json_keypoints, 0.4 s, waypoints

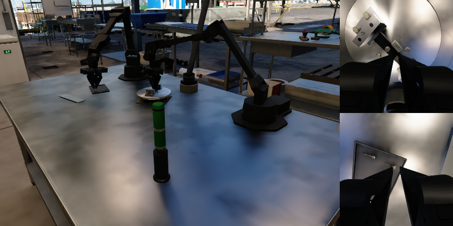R 399 -344 37, 14 -4 -99, 98 16 13, 12. L 217 -24 65, -3 2 -100, -20 -98 -1, 8. Camera 915 945 438, -58 -71 -40, -77 64 -3
{"right": {"points": [383.1, -339.4, 155.8, 383.5, -346.7, 34.9, 415.1, -341.5, 39.0]}, "left": {"points": [220.7, -26.7, 185.3, 214.2, -38.2, 65.2, 219.8, -10.4, 65.6]}}

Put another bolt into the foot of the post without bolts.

{"right": {"points": [382.6, -339.7, 156.7, 383.7, -352.4, 36.2, 410.8, -334.9, 39.0]}, "left": {"points": [220.7, -26.6, 185.3, 215.0, -34.1, 65.3, 219.0, -14.5, 65.6]}}
